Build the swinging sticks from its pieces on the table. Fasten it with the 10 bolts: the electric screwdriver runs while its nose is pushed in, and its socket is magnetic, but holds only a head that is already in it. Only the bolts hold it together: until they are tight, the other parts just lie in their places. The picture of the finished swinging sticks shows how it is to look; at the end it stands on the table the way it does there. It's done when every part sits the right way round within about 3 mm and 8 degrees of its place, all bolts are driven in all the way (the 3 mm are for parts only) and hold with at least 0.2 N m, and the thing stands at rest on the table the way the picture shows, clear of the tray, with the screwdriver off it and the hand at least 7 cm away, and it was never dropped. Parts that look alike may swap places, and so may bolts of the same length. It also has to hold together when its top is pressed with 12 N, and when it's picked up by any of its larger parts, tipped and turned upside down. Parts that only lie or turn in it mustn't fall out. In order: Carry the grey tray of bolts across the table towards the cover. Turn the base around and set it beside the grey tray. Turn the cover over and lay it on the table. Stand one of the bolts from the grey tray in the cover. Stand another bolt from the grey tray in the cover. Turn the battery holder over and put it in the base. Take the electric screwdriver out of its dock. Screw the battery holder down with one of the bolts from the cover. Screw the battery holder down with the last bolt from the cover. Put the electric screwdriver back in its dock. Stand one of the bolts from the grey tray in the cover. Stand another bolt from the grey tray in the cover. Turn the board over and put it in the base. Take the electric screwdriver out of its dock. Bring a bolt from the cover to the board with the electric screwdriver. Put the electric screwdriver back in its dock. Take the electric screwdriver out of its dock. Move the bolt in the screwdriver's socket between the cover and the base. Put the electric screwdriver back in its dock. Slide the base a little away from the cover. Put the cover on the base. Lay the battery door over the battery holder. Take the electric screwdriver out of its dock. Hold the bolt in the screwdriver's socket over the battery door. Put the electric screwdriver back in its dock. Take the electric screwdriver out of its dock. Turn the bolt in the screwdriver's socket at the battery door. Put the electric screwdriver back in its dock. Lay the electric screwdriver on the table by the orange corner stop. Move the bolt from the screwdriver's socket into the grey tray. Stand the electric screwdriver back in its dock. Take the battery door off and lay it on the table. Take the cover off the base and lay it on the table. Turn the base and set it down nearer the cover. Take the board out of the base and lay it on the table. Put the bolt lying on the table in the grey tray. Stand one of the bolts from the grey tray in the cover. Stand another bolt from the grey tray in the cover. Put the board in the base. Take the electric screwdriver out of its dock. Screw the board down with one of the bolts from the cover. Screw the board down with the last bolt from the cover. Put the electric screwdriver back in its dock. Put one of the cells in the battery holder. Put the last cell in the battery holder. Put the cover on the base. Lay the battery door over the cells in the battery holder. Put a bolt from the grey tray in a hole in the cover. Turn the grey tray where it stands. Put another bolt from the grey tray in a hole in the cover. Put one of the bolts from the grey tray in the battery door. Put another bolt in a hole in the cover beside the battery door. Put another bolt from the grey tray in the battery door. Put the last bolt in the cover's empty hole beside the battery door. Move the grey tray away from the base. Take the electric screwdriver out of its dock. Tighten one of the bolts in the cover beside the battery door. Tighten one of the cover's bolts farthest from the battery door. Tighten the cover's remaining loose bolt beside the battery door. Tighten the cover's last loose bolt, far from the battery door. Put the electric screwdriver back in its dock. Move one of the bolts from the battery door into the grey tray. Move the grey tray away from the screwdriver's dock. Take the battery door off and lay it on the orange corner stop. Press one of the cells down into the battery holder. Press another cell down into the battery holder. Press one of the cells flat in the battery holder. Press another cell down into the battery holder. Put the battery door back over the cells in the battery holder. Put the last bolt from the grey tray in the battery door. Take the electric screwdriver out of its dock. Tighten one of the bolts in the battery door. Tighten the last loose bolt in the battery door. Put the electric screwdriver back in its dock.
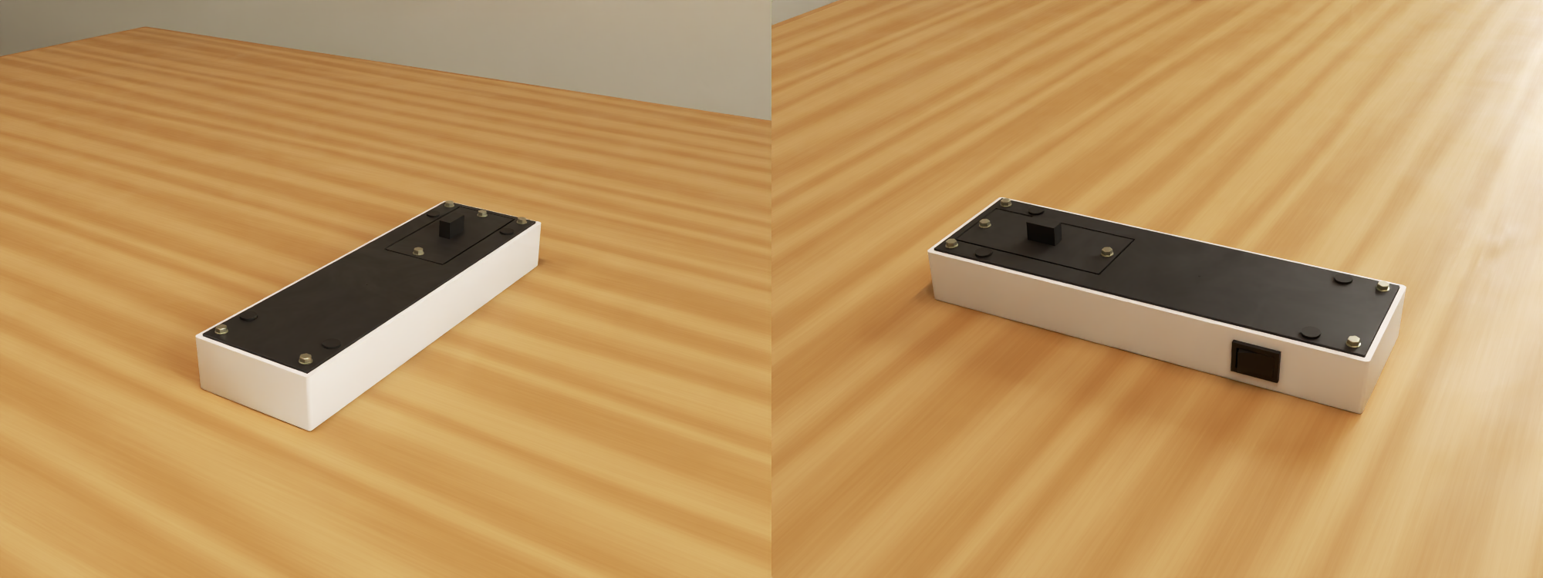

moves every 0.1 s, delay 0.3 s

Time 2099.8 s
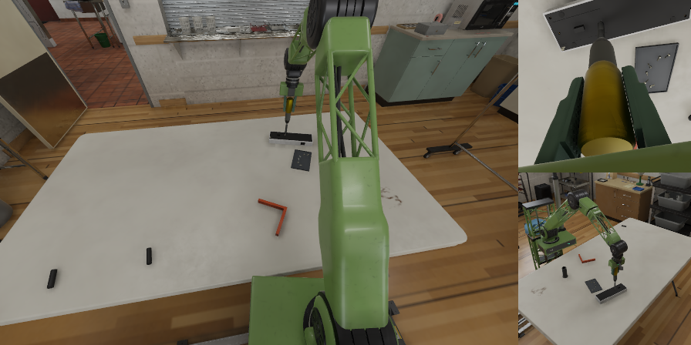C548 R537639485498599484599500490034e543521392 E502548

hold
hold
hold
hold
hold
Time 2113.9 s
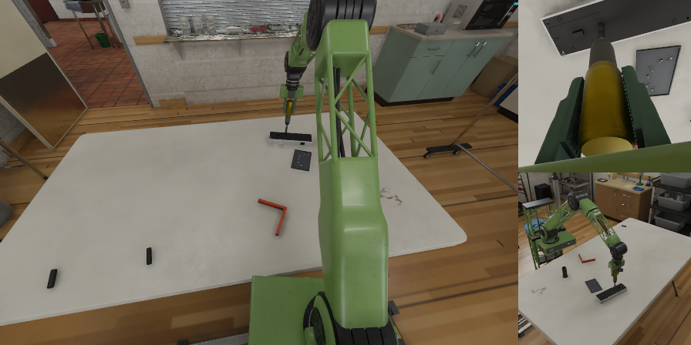C548 R538643485498599484599501489034e544523394 E502548

R500501500
R500501500
hold
hold
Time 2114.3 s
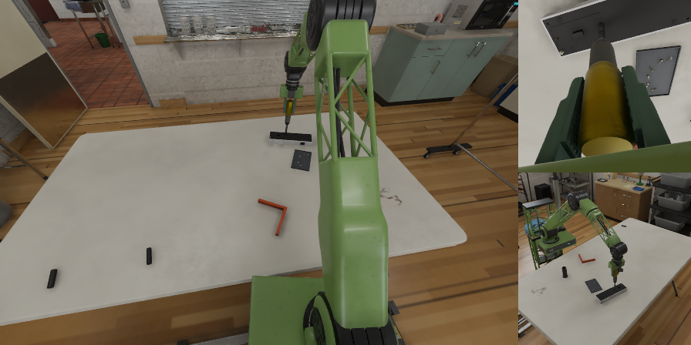C548 R538642485498599484599501489034e544523394 E502548

hold
R500502500
R500501500
hold
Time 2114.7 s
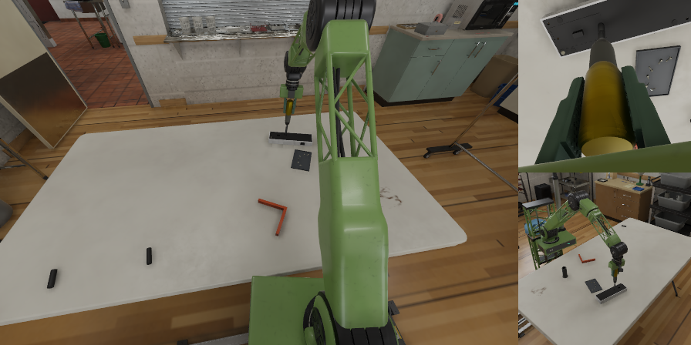C548 R538642486498599484599500489034e543523394 E502548

hold
hold
hold
hold
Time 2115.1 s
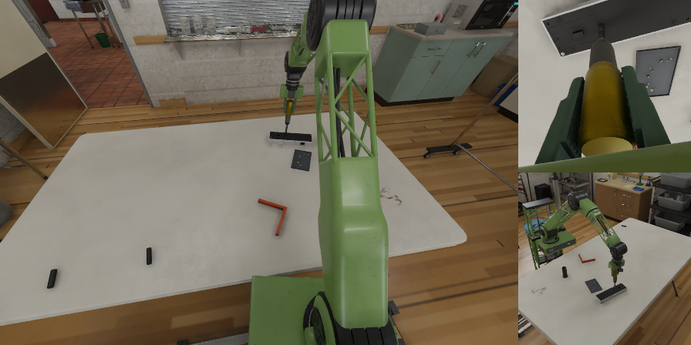C548 R538642486498599484599501489034e544523394 E502548

hold
hold
hold
hold
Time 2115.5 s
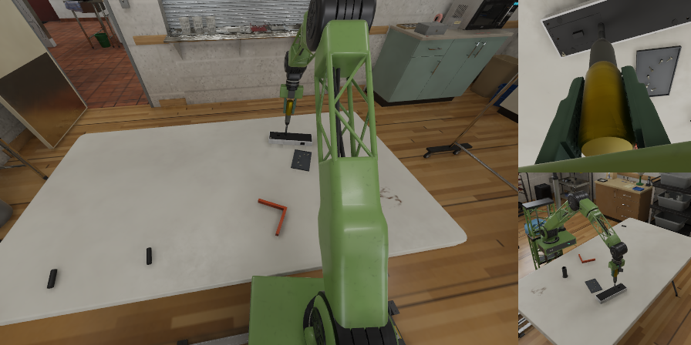C548 R538643486497599484599501489034e544523394 E502548

hold
hold
hold
hold
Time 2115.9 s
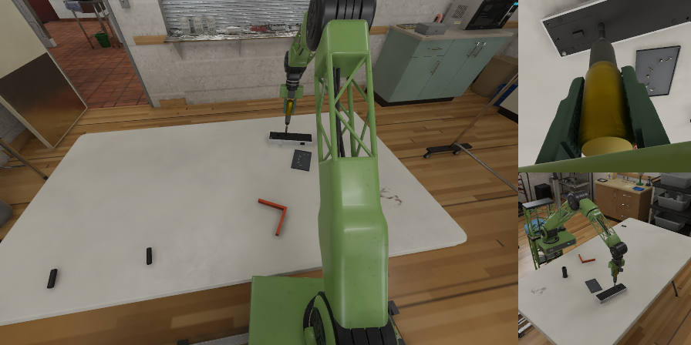C548 R538642486498599484599500489034e544523394 E502548

hold
hold
hold
hold
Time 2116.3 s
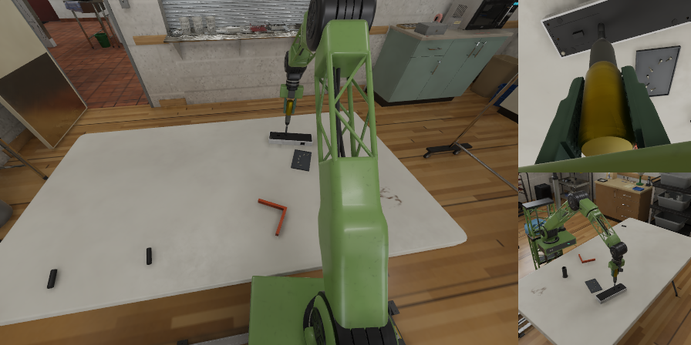C548 R538642486498599484599501489034e544523394 E502548

hold
hold
R500501500500500500500
hold
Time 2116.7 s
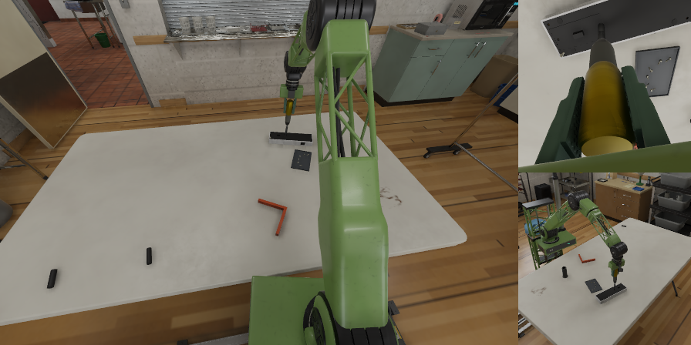C548 R538642486498599484599500489034e543523394 E502548

hold
R499501500500502500500
R498501500500504500500
R499500500500504500500
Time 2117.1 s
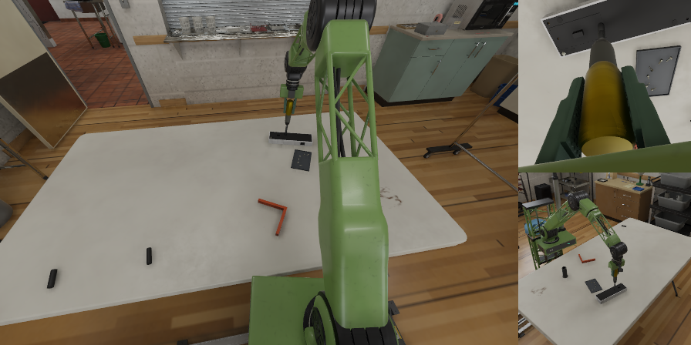C548 R538642486498599484599500489034e543523394 E502548

R500500500500505502500
R501501500500505502500
R501500500500504501500
R500500500500504500500
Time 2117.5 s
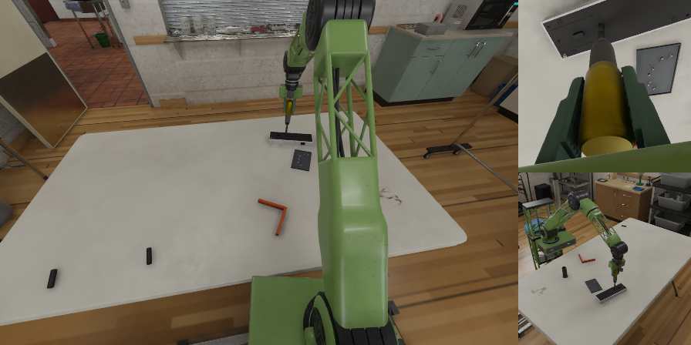C548 R538642486499599484599499485034e543523394 E502548

R500500500500505500500
R500500499500505501500
R500500499500504500500
R499500498500504499500
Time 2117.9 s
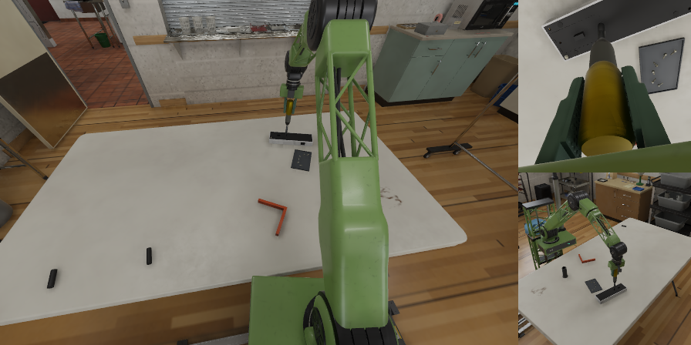C548 R538642486497599485597500478034e544523394 E502548

R499500499499504499500
R499501500499505500500
R498500501499505501500
R498500501500504501500
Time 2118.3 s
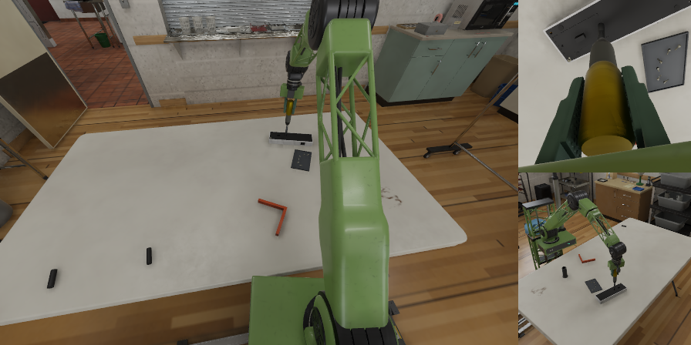C548 R538642485495599485596500471034e544522393 E502548

R498500501500504501500
R499500501500505501500
R501499501500505501500
R501500500501504501500
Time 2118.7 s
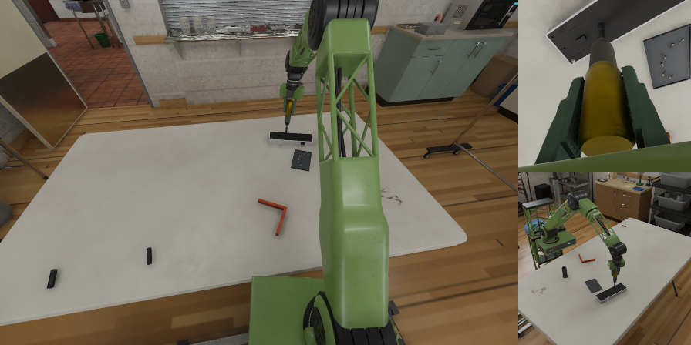C548 R537642486495599485593500464034e544522393 E502548

R500500499500504500500
R499500498500505500500
R500500498500505501500
R500500498500504501500
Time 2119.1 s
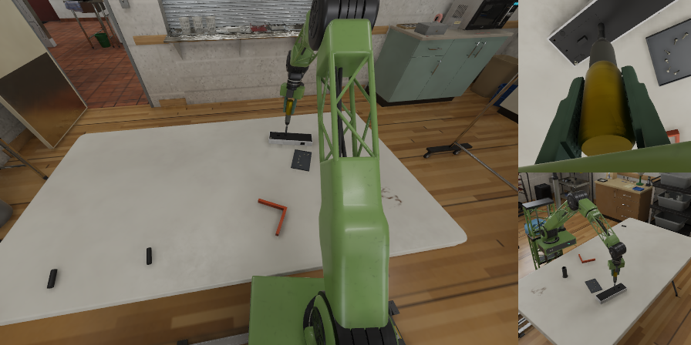C548 R538642486493599485591500458034e545522393 E502548

R499500498500504500500
R499500499500504500500
R498499500499504500500
R498499501499505500500
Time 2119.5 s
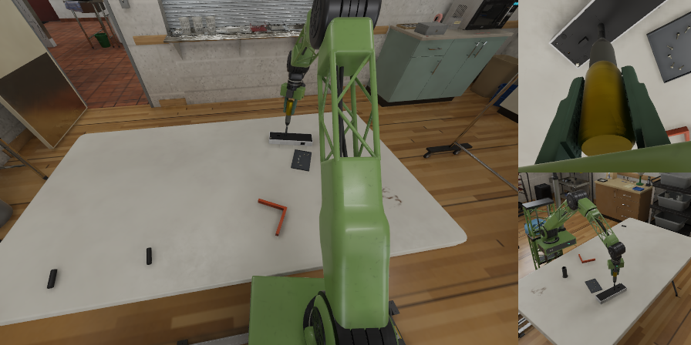C548 R538642485491599486587501451034e545521393 E502548

R499499501500505500500
R500499501500504501500
R501500502500504501500
R501500501500505500500
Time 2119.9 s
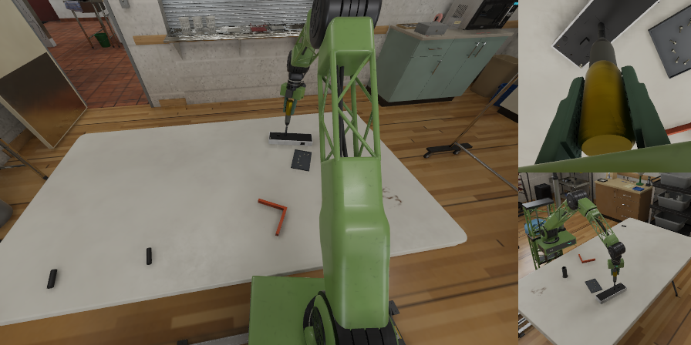C548 R537642485491599486584500445034e545521393 E502548

R501499501501505500500
R501499501501503500500
R500500501
R499500500
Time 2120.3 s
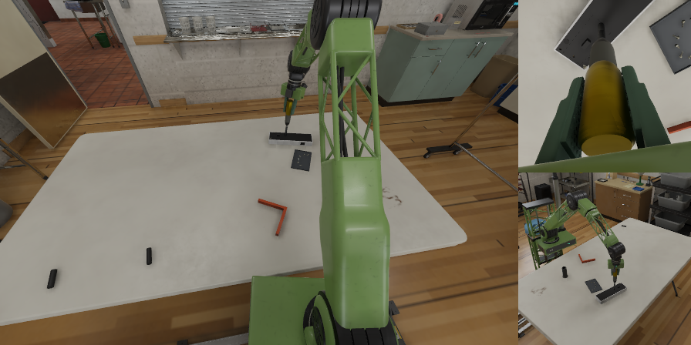C548 R537642485490598486580500440034e546522393 E502548

hold
hold
hold
hold
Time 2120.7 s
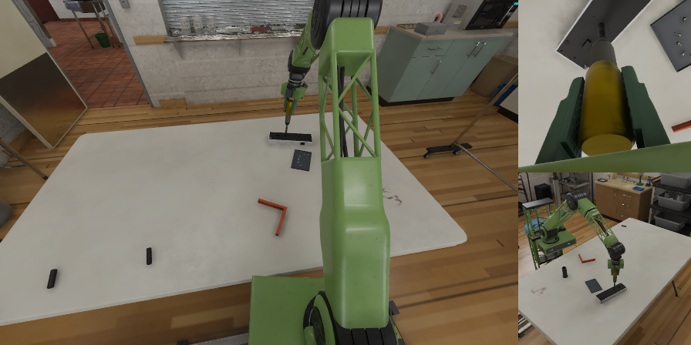C548 R537642486489598487578500438034e546522393 E502548

hold
hold
hold
hold
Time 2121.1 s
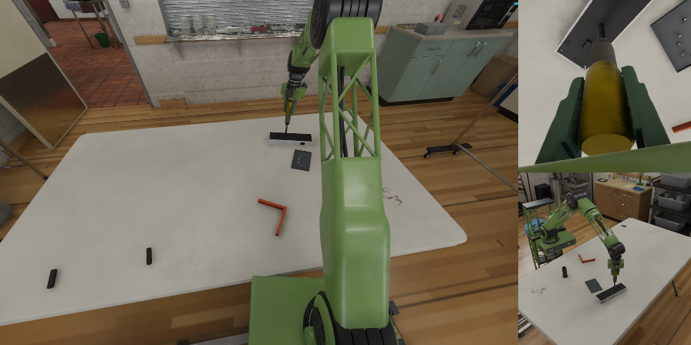C548 R537642486490599487578500438034e546521393 E502548

hold
hold
hold
hold
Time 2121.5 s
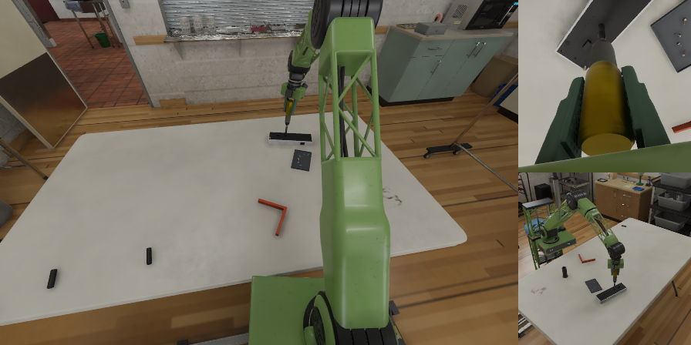C548 R537642486490599487578500438034e546521393 E502548

hold
hold
hold
hold
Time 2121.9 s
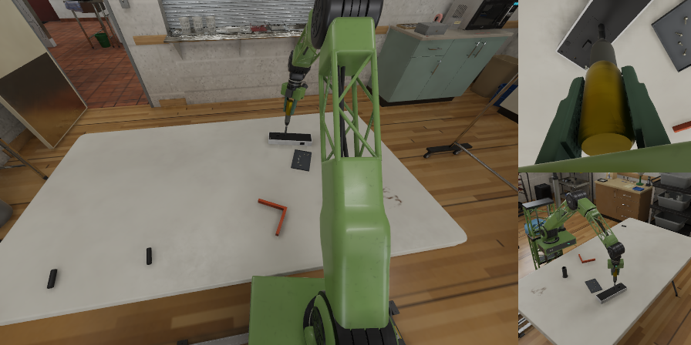C548 R537642486489599487578501438034e546521393 E502548

hold
hold
hold
R500501500
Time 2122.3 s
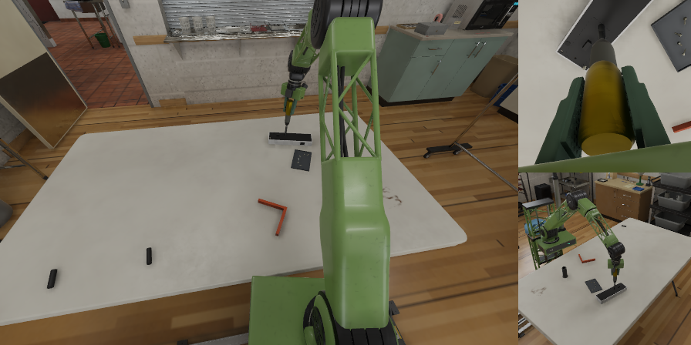C548 R537642486489599487578500438034e546521393 E502548

R500500500
hold
hold
R500499500
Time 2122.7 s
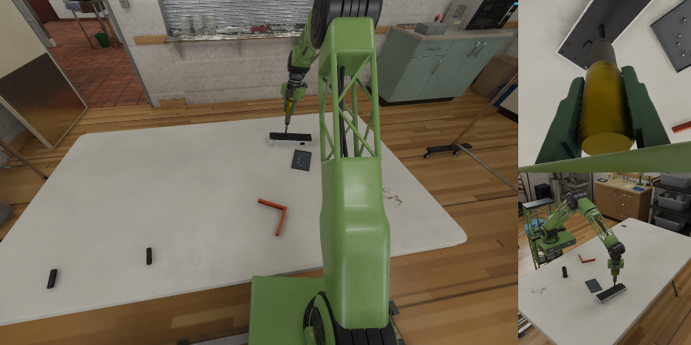C548 R537642486490599487578500438034e546521393 E502548

hold
R500498500
R500498500
hold
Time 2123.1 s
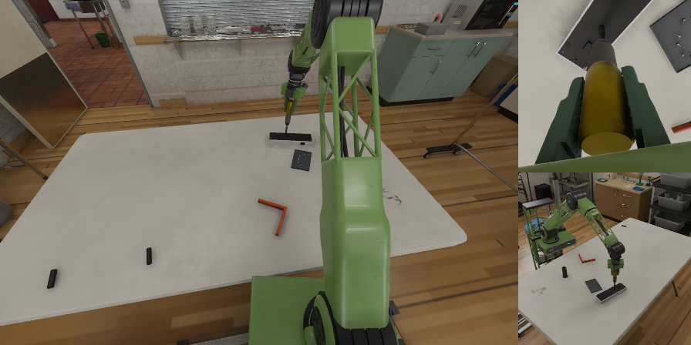C548 R537642486490599487578500438034e546521392 E502548

hold
hold
hold
hold
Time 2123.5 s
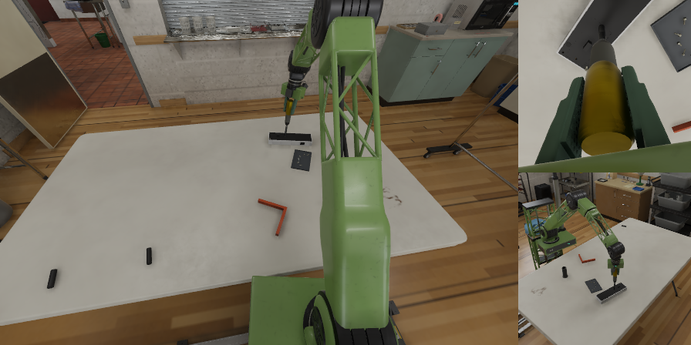C548 R537642486489599487578500438034e546521392 E502548

hold
hold
hold
hold
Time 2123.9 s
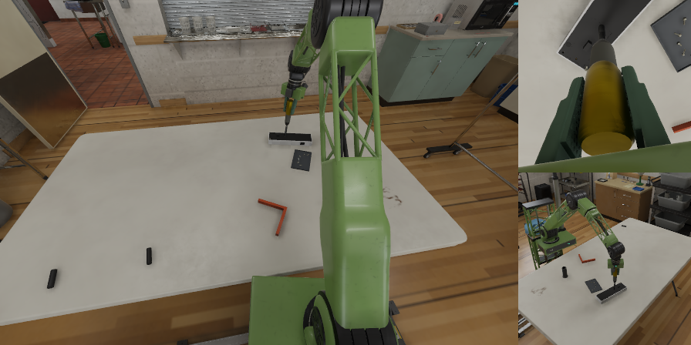C548 R537642486489599487578500438034e546521392 E502548

hold
hold
hold
hold
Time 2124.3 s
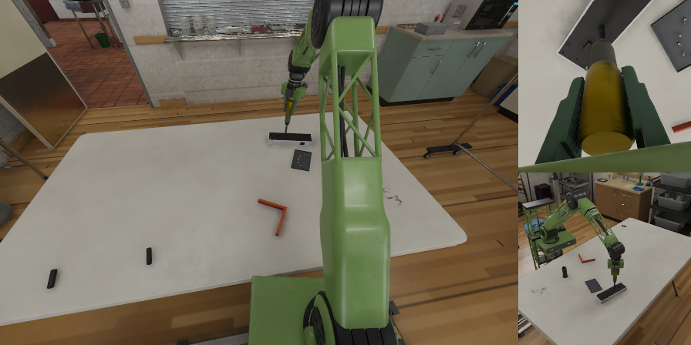C548 R537642486489599487578500438034e546521392 E502548

hold
hold
hold
hold
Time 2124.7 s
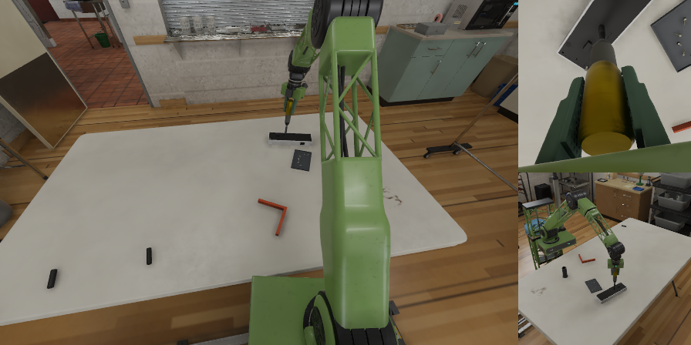C548 R537642486489599487578500438034e546521392 E502548

hold
hold
hold
hold
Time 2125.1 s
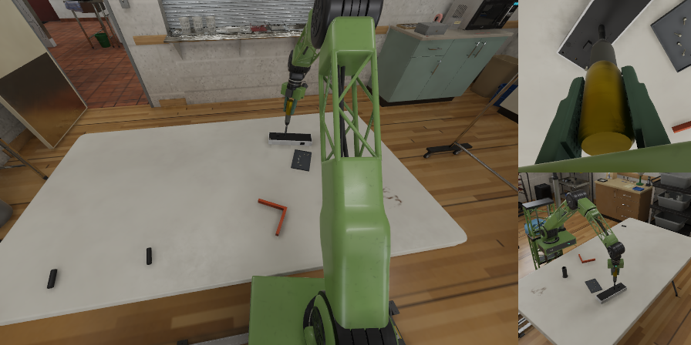C548 R537642486489599487578500438034e546521392 E502548

hold
hold
hold
hold
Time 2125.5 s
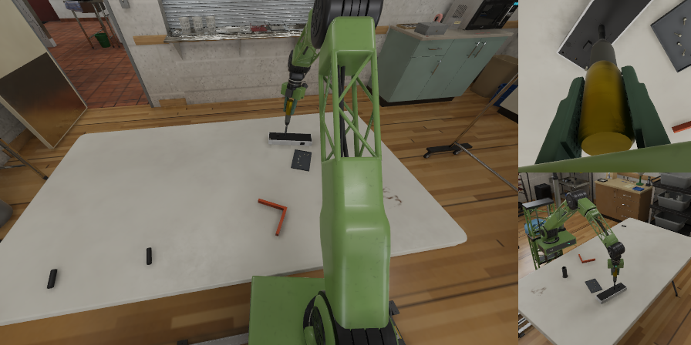C548 R537642486489599487578500438034e546521392 E502548

hold
hold
hold
hold
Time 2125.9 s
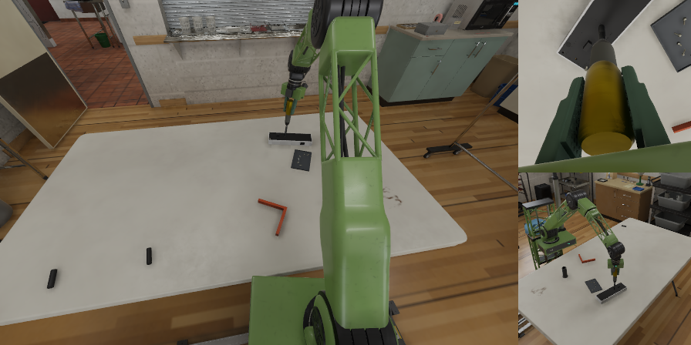C548 R537642486489599487578500438034e546521392 E502548

hold
hold
hold
hold
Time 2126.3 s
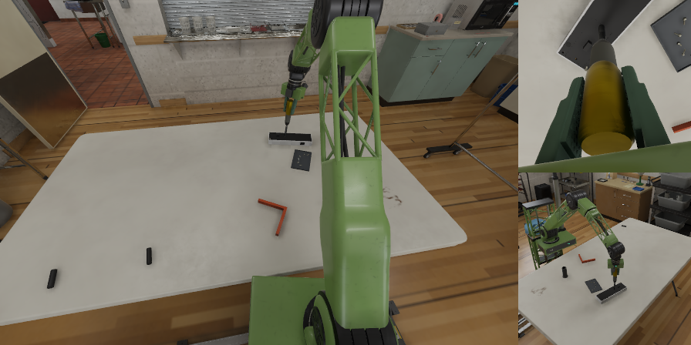C548 R537642486489599487578500438034e546521392 E502548

hold
hold
hold
hold
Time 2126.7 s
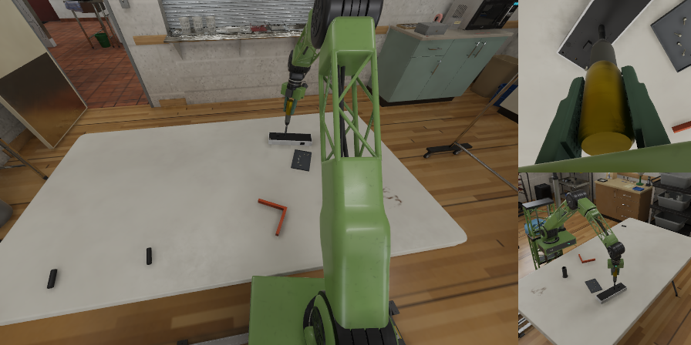C548 R537642486489599487578500438034e546521392 E502548

hold
hold
hold
hold
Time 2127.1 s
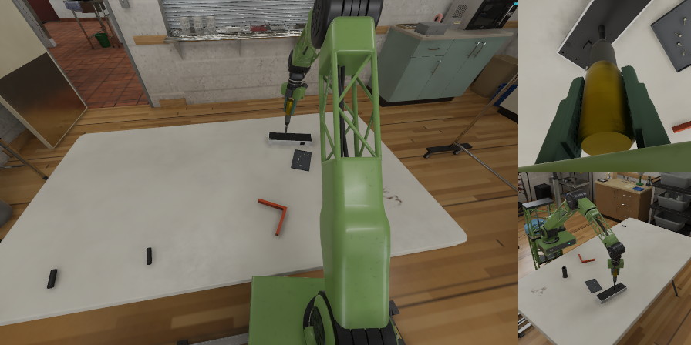C548 R537642486489599487578500438034e546521392 E502548

hold
hold
hold
hold
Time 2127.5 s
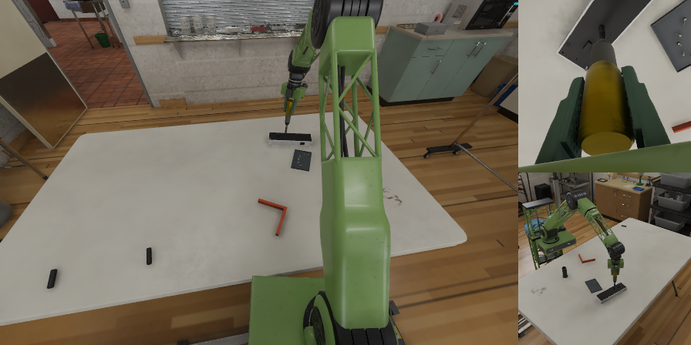C548 R537642486489599487578500438034e546521392 E502548

hold
hold
hold
hold
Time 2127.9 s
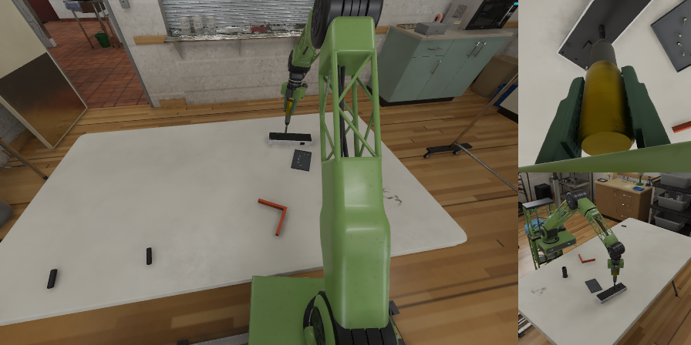C548 R537642486489599487578500438034e546521392 E502548

hold
hold
hold
hold
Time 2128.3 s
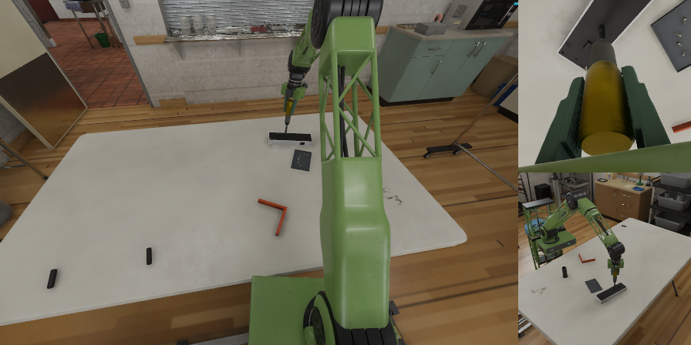C548 R537642486489599487578500438034e546521392 E502548

hold
hold
hold
hold
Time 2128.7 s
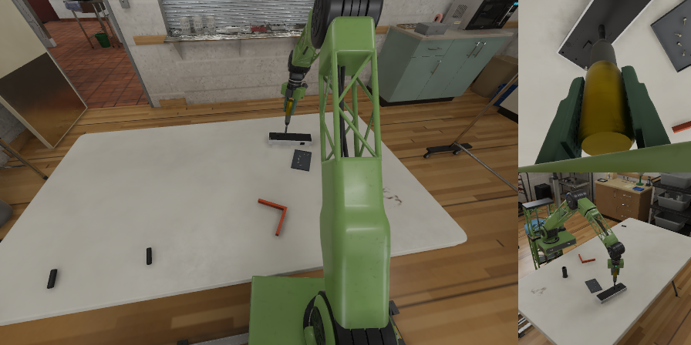C548 R537642486489599487578500438034e546521392 E502548

hold
hold
hold
hold
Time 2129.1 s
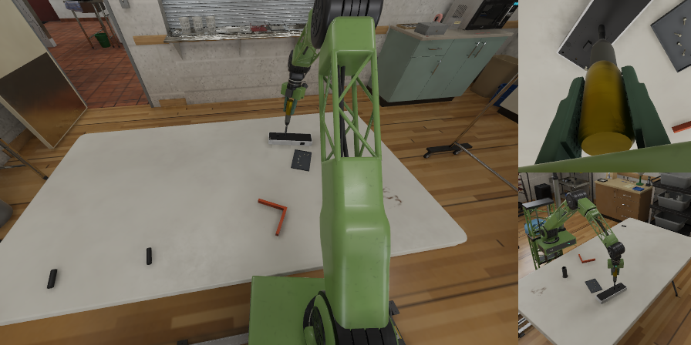C548 R537642486489599487578500438034e546521392 E502548

hold
hold
hold
hold
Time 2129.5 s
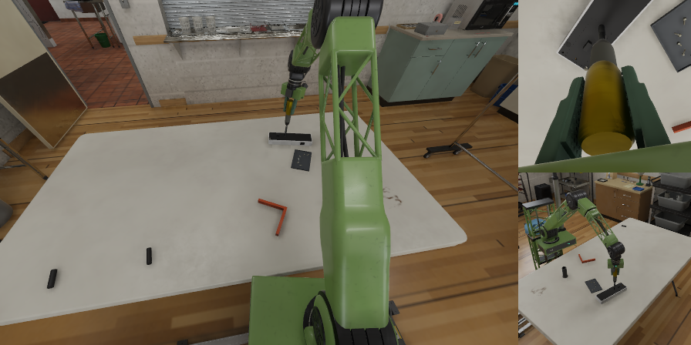C548 R537642486489599487578500438034e546521392 E502548

hold
hold
hold
hold
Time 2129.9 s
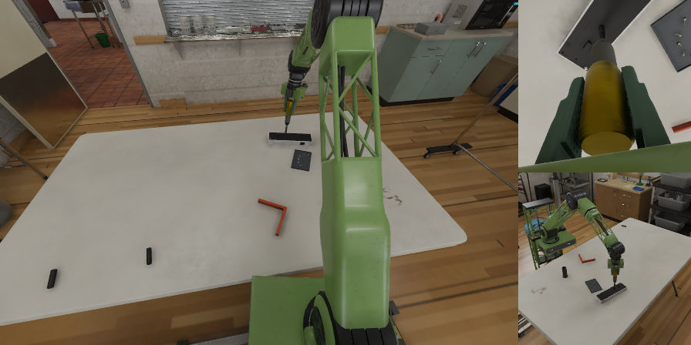C548 R537642486489599487578500438034e546521392 E502548

hold
hold
hold
hold
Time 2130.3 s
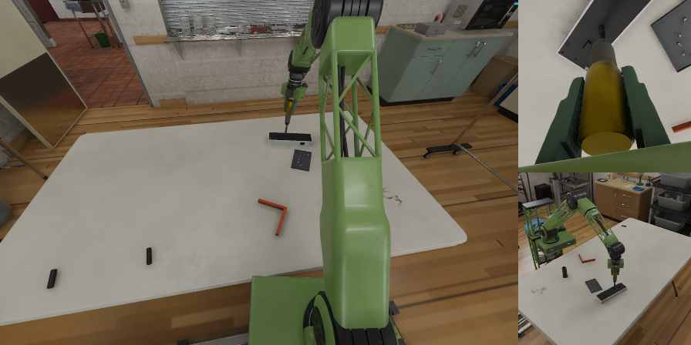C548 R537642486489599487578500438034e546521392 E502548

hold
hold
hold
hold
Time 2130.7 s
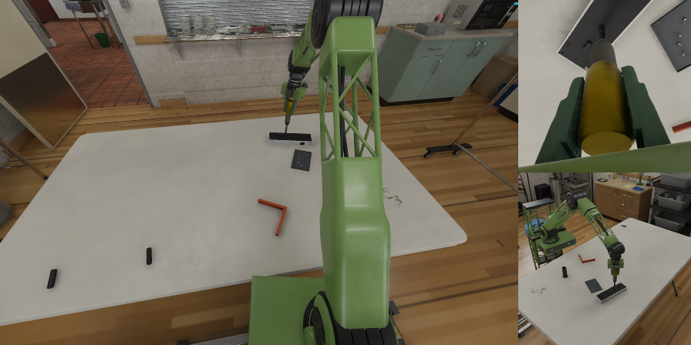C548 R537642486489599487578500438034e546521392 E502548

hold
hold
hold
hold
